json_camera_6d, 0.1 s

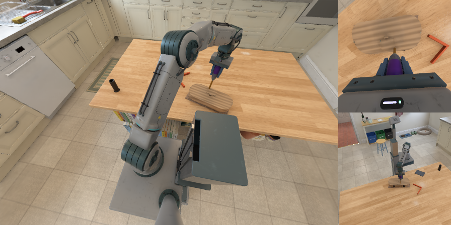R 293 -244 717, 1 53 85, -84 -46 29, 34. Base. Head -80 58. Camera 668, 0 -53 -85
{"arm": {"position": [0.293, -0.244, 0.717], "rotation": [-0.549, 0.712, -0.437, -0.836, -0.465, 0.293], "gripper": 0.034}, "base": [0.000, 0.000, 0.000], "head": [-1.397, 1.014]}

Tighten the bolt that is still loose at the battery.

{"arm": {"position": [0.293, -0.242, 0.720], "rotation": [-0.550, 0.711, -0.438, -0.835, -0.464, 0.294], "gripper": 0.024}, "base": [0.000, 0.000, 0.000], "head": [-1.395, 1.014]}
